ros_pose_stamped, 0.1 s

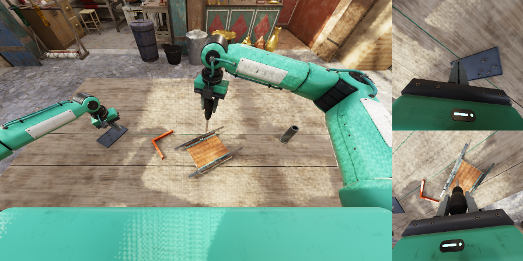R 538 -50 268, -2 1 -100, -37 -93 0, 37. L 595 425 67, 14 -13 -98, -43 88 -18, 2. Base. Head 0 52. Camera 131 1 646, 61 0 -79, 0 -100 0
right_pose: {position: {x: 0.5385, y: -0.0502, z: 0.2681}, orientation: {x: -0.982, y: 0.190, z: 0.011, w: 0.001}}
right_gripper: {position: 0.0373}
left_pose: {position: {x: 0.5952, y: 0.4245, z: 0.0669}, orientation: {x: -0.229, y: 0.969, z: -0.079, w: 0.055}}
left_gripper: {position: 0.0018}
base: {forward: 0.0000, left: 0.0000, turn_left: 0.000}
head: {pan: 0.000, tilt: 0.908}

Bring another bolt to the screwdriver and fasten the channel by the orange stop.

right_pose: {position: {x: 0.5498, y: -0.0205, z: 0.2692}, orientation: {x: -0.970, y: 0.244, z: 0.006, w: 0.002}}
right_gripper: {position: 0.0279}
left_pose: {position: {x: 0.5881, y: 0.3874, z: 0.0681}, orientation: {x: -0.024, y: 0.988, z: -0.110, w: 0.110}}
left_gripper: {position: 0.0001}
base: {forward: 0.0000, left: 0.0002, turn_left: 0.000}
head: {pan: 0.002, tilt: 0.908}
